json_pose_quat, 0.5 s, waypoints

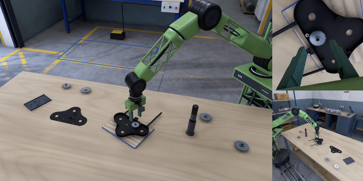R 1008 -35 72, 0 0 -100, 97 25 0, 50. Base. Camera 1399 789 923, -35 -73 -59, -90 43 0
{"arm": {"position": [1.008, -0.035, 0.072], "rotation": [0.002, -0.612, -0.791, -0.001], "gripper": 0.050}, "base": [0.000, 0.000, 0.000]}

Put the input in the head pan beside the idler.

{"base": [0.031, -0.028, -0.020]}
